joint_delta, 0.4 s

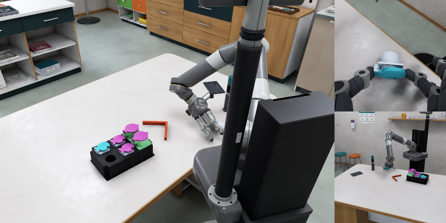R joints 29 58 51 109 -102 110 -138, 477 -70 35, -32 -61 -73, -93 36 10, 59, tips 0 -43 176, 30 95 176, 0 39 178, -30 95 176. Torso joints 680. Base. Camera -562 485 915, 79 -23 -57, -28 -96 1

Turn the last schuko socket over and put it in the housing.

R533496554452570496536486t500514497i500500500m500479496r500500500 B500500500
